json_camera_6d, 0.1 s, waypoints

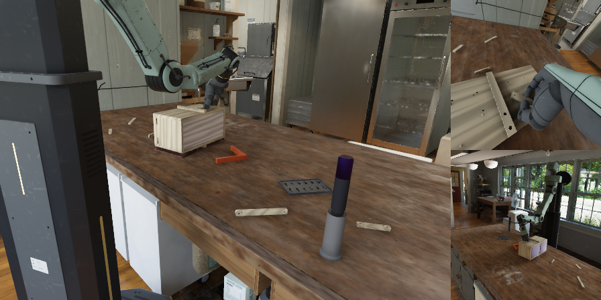R -90 -184 1348, -32 93 20, -10 -24 97, 3, tips 23 39 129, 24 69 131, 8 54 80, -13 50 71. Base. Camera 425, 2 -95 -32
{"arm": {"position": [-0.090, -0.184, 1.348], "rotation": [-0.941, -0.294, -0.168, -0.097, -0.239, 0.966], "gripper": 0.003, "thumb": [0.023, 0.039, 0.129], "index": [0.024, 0.069, 0.131], "middle": [0.008, 0.054, 0.080], "ring": [-0.013, 0.050, 0.071]}, "base": [0.000, 0.000, 0.000]}

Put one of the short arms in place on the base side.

{"arm": {"position": [-0.090, -0.185, 1.348], "rotation": [-0.939, -0.294, -0.179, -0.106, -0.247, 0.963], "gripper": 0.005, "thumb": [0.023, 0.037, 0.129], "index": [0.024, 0.071, 0.131], "middle": [0.008, 0.054, 0.079], "ring": [-0.013, 0.050, 0.071]}, "base": [0.000, 0.000, 0.000]}
